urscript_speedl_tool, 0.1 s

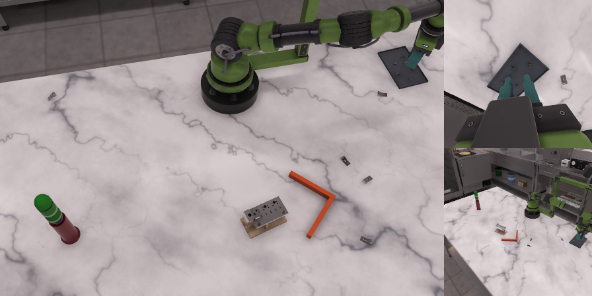R 568 1042 914, -5 100 2, -40 0 -91, 26. Camera 1096, 0 86 50, 100 0 0

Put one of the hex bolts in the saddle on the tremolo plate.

speedl(in_tool([0.024, -0.010, 0.020, -0.07, -0.01, -1.05]), a=5)
rq_move(185)
